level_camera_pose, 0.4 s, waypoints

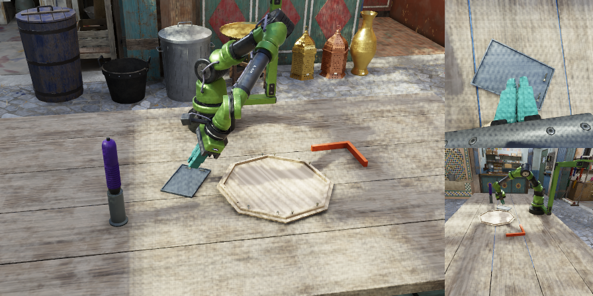R -74 695 1130, -47 86 18, -20 -30 93, 6. Camera 1527, 0 50 87, 100 -1 0
R481674532453586518480470593006

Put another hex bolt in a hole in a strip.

R490673537467591524444460573000
